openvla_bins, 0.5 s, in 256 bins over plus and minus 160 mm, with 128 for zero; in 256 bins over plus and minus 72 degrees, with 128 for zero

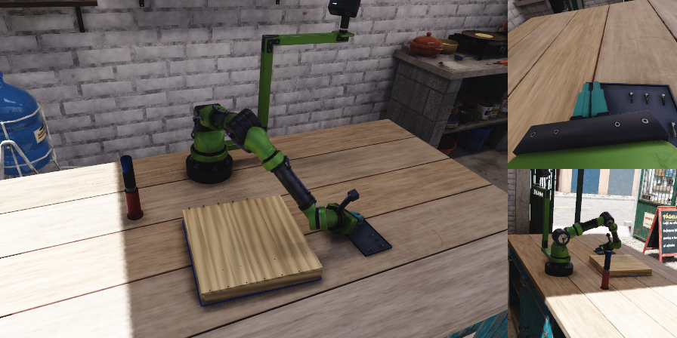R 320 153 1132, 69 10 72, 61 46 -65, 6. Camera 751, 5 -84 -55

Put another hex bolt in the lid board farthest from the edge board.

105 98 115 125 120 141 0
